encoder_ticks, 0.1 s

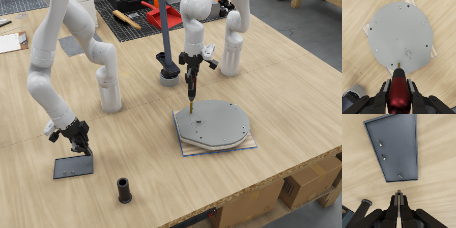R joints -43 30 11 125 -45 39 -24, 353 -512 840, 24 27 -93, -90 43 -10, 2. L joints 54 24 -4 93 2 63 -103, 308 -45 977, 1 1 -100, 70 -71 0, 34. Camera 1199 -571 1741, -67 32 -67, 44 90 0
1563,2387,2172,3470,1541,2491,1775,2,2666,2321,2008,3111,2075,2760,875,34

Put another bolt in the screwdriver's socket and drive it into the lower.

1559,2383,2142,3476,1553,2485,1851,0,2664,2324,2008,3119,2074,2750,878,20
